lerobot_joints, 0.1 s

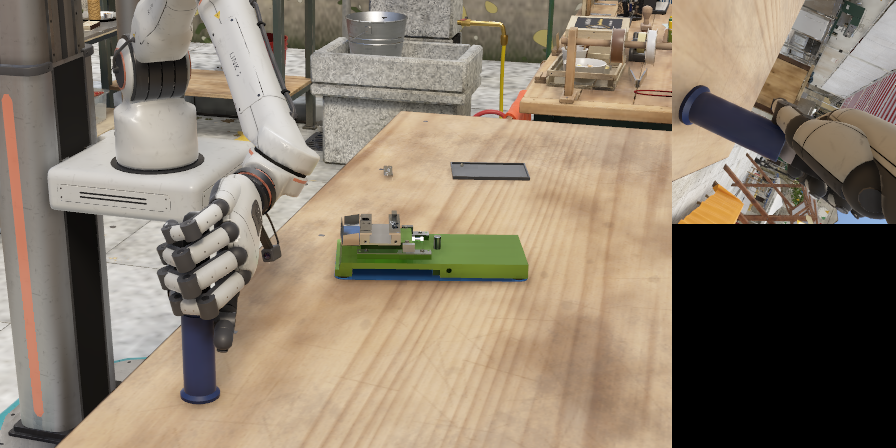R joints 48 43 88 -126 61 36, 387 -717 897, -69 -68 -26, 70 -71 0, 0, tips 87 138 112, 32 88 134, 7 75 121, -17 69 108, -42 75 111. Torso joints 412. Base. Camera 955 -1794 1415, -28 90 -34, 96 29 0
{"j1.pos": 48.0, "j2.pos": 43.4, "j3.pos": 87.8, "j4.pos": -125.7, "j5.pos": 60.7, "j6.pos": 36.4, "grip.pos": 0, "thumb_x.pos": 87.0, "thumb_y.pos": 138.0, "thumb_z.pos": 112.2, "index_x.pos": 32.1, "index_y.pos": 88.4, "index_z.pos": 134.2, "middle_x.pos": 7.1, "middle_y.pos": 75.0, "middle_z.pos": 121.3, "ring_x.pos": -17.1, "ring_y.pos": 68.6, "ring_z.pos": 108.1, "little_x.pos": -42.0, "little_y.pos": 75.3, "little_z.pos": 111.4, "t1.pos": 411.9, "forward.pos": 0.0, "left.pos": 0.0, "turn_left.pos": 0.0}

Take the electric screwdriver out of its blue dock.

{"j1.pos": 48.1, "j2.pos": 43.3, "j3.pos": 87.8, "j4.pos": -125.2, "j5.pos": 59.6, "j6.pos": 36.3, "grip.pos": 0, "thumb_x.pos": 91.5, "thumb_y.pos": 135.5, "thumb_z.pos": 113.5, "index_x.pos": 31.1, "index_y.pos": 85.4, "index_z.pos": 131.2, "middle_x.pos": 7.1, "middle_y.pos": 73.6, "middle_z.pos": 117.9, "ring_x.pos": -17.1, "ring_y.pos": 67.6, "ring_z.pos": 105.1, "little_x.pos": -42.4, "little_y.pos": 74.5, "little_z.pos": 110.7, "t1.pos": 411.8, "forward.pos": 0.0, "left.pos": -0.1, "turn_left.pos": 0.0}
